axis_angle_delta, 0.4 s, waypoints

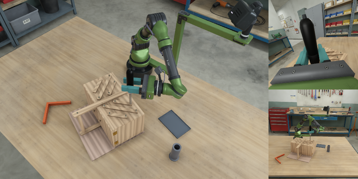R 363 204 1067, 51 -86 -1, -86 -51 0, 34. Camera 813 622 1745, -50 -41 -76, -63 77 0

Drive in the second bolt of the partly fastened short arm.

position: -0.1 0.0 -0.3; rotation: -0.59 0.21 -0.78 0.2; gripper: 0.0
